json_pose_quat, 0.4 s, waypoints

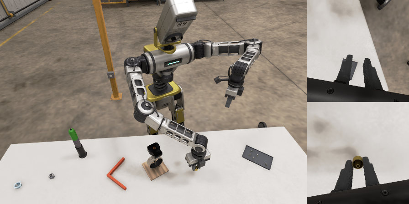R 542 -100 61, 1 4 -100, 14 99 4, 21. L 419 160 301, 0 0 -100, -54 84 0, 23. Base. Camera 896 -496 944, -69 32 -65, 44 90 -3
{"right": {"position": [0.542, -0.100, 0.061], "rotation": [0.004, 0.069, 0.997, 0.022], "gripper": 0.021}, "left": {"position": [0.419, 0.160, 0.301], "rotation": [0.002, 0.281, -0.960, 0.002], "gripper": 0.023}, "base": [0.000, 0.000, 0.000]}

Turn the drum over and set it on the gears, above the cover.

{"right": {"position": [0.514, -0.109, 0.135], "rotation": [-0.003, 0.219, 0.963, 0.158], "gripper": 0.000}, "left": {"position": [0.419, 0.159, 0.302]}}
